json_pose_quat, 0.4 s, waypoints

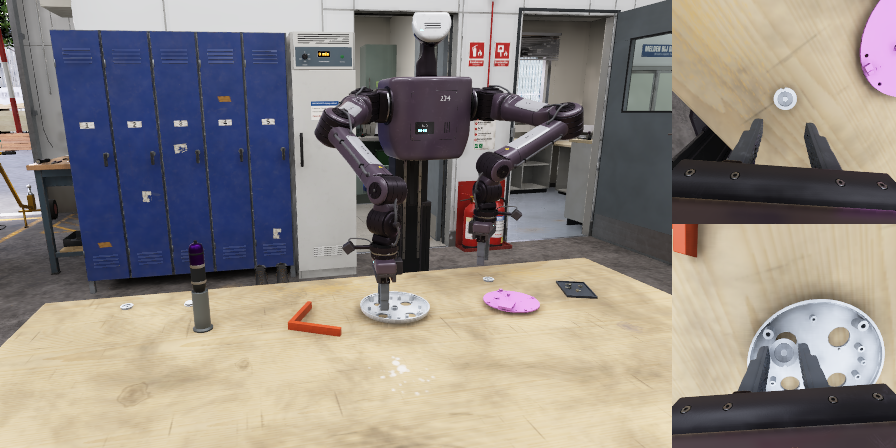R 571 -302 802, 0 0 -100, -99 17 0, 33. L 382 68 828, 0 0 -100, 76 -64 0, 48. Base. Camera 1613 -619 1273, -95 18 -24, 19 98 -2
{"right": {"position": [0.571, -0.302, 0.802], "rotation": [0.000, 0.646, -0.764, -0.002], "gripper": 0.033}, "left": {"position": [0.382, 0.068, 0.828], "rotation": [0.002, -0.907, -0.421, 0.002], "gripper": 0.048}, "base": [0.000, 0.000, 0.000]}

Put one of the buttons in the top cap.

{"right": {"position": [0.569, -0.302, 0.794], "rotation": [-0.001, 0.646, -0.764, 0.000], "gripper": 0.029}}
